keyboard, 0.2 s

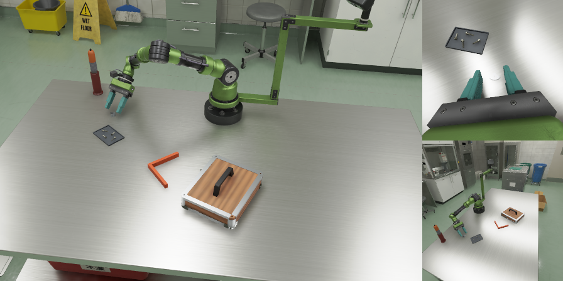R -395 1054 1467, -36 69 -62, -91 -10 40, 48. Camera 1092, 2 64 77, 100 -3 0

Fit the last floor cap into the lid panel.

> a2 f2 w2 k4 e4 l2
